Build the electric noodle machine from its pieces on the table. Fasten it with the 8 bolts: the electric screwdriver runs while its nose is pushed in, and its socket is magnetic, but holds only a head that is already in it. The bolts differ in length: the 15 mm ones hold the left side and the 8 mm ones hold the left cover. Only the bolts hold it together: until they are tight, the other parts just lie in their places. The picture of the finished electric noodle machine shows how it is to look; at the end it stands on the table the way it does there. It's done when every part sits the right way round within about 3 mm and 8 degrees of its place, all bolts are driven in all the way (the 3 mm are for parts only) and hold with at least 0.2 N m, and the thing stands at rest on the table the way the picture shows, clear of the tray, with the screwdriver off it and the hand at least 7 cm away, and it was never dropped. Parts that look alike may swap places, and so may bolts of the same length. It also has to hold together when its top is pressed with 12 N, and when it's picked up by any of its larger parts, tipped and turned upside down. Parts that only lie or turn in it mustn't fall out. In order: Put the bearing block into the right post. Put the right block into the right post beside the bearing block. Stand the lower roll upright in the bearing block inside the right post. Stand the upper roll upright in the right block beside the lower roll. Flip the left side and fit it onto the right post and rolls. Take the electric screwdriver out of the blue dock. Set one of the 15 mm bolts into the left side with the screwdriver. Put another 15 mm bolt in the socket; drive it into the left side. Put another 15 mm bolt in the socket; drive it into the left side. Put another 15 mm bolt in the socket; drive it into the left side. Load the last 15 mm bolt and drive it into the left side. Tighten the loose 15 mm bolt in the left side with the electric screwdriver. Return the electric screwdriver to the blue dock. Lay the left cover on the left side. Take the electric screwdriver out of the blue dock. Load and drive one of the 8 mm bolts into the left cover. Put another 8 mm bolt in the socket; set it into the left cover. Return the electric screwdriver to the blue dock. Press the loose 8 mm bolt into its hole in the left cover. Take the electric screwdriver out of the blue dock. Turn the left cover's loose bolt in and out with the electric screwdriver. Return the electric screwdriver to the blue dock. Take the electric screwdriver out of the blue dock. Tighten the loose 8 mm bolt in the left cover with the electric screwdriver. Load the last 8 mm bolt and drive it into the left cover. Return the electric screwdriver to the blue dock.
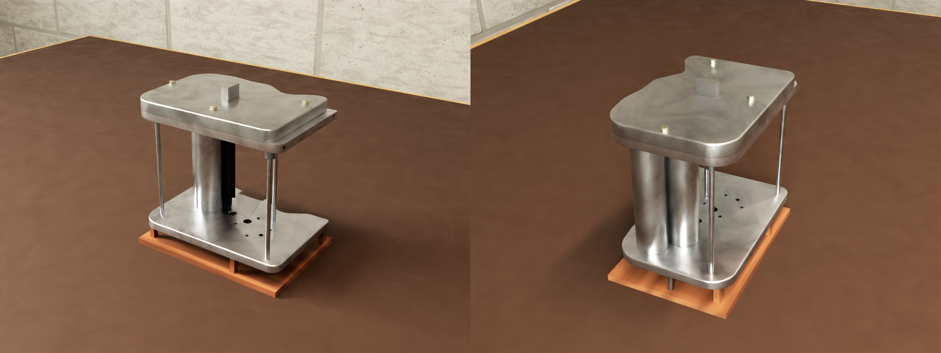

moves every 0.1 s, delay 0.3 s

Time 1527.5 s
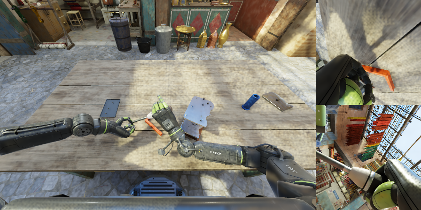C550 R497602336475515596445416499000t515543622i521549625m504544621r488547622l473589609e598605275 L469622326557527577458428556000t518461606i519448608m506455563r490457556l478459551e372565267 E500550

L501499499
hold
L502499500
hold
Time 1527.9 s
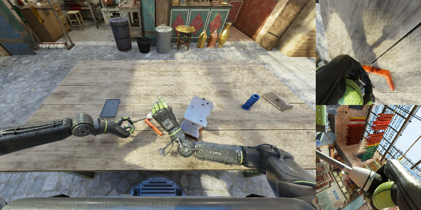C550 R497602336475515596445416499000t515543622i521549625m504544621r488547622l473589609e598605275 L469622326557527577458428556000t517461606i519448608m506455563r490457556l478459551e372565266 E500550

hold
hold
hold
hold
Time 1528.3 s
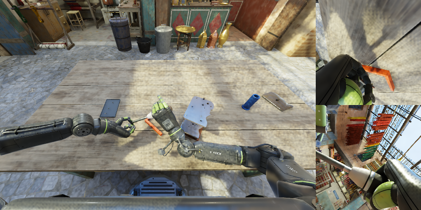C550 R497602336475515596445416499000t515543622i521549625m504544621r488547622l473589609e598605274 L469622326557527577458428556000t517461606i519449607m506455563r490457556l478459551e372565267 E500550

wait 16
L500498499
hold
Ri497473484 L500498498i501505497
L501499498
Ri497473485 L501499499
L501499500
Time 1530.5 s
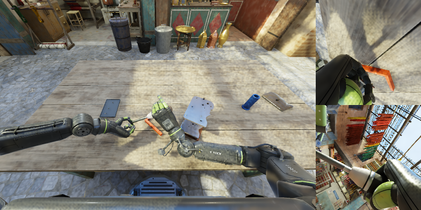C550 R497602336475515596445416499000t515543622i521549625m504544621r488547622l473589609e598605275 L469622326557527577458428556000t517461606i519448607m506455563r490457556l478459551e372565266 E500550

hold
hold
hold
hold
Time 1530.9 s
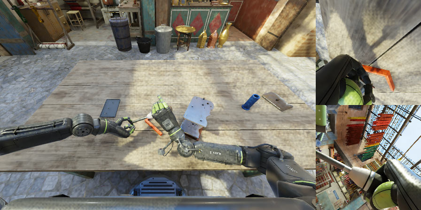C550 R497602336475515596446416499000t515543622i521549625m504544621r488547622l473589609e598605275 L469622326557527577458428556000t517461606i520449608m506455563r490457556l478459551e372565266 E500550

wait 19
Lt501496499
hold
hold
hold
hold
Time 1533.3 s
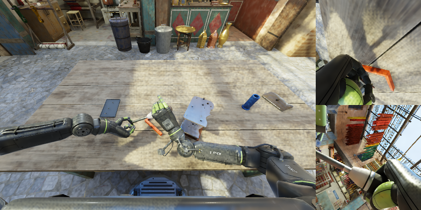C550 R497602336475515596446416499000t515543622i521550625m504544621r488547622l473589609e598605275 L469622326557527577458428556000t518461606i520448608m506455563r490457556l478459551e372565266 E500550

hold
R501498499499500499500
hold
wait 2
Lt500496498
